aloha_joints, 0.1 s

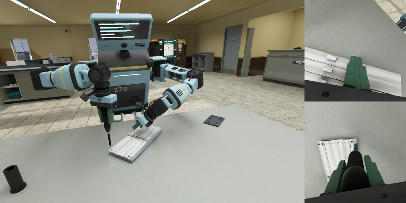R joints 125 32 -88 97 -85 95 101, 523 -142 183, 0 -1 -100, -59 -81 1, 34. L joints 115 28 -107 98 -46 54 -84, 397 -2 59, -48 -58 -66, -77 64 -1, 0. Torso joints 367. Base. Camera 1173 -84 474, -92 23 -32, 25 97 -4
[2.002, 0.489, -1.876, 1.705, -0.800, 0.937, -1.464, 0.00, 2.185, 0.564, -1.537, 1.696, -1.492, 1.654, 1.764, 0.31, 0.367, 0.000, 0.000, 0.000]

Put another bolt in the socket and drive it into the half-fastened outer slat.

[2.016, 0.475, -1.908, 1.732, -0.851, 0.900, -1.426, 0.00, 2.178, 0.566, -1.540, 1.702, -1.500, 1.648, 1.767, 0.00, 0.367, 0.000, 0.000, 0.000]
